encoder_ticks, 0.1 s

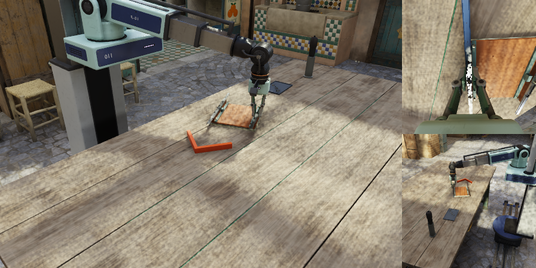R joints -21 79 104 104 0 -78 -93, 664 231 53, 1 1 -100, -91 -41 -1, 11. Torso joints 680. Base. Camera 1292 -750 610, -60 63 -50, 73 68 0
1813,2944,104,104,2047,1157,985,11,680,0,0,2048

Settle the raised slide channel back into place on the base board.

1813,2945,104,104,2047,1157,985,0,680,0,0,2048
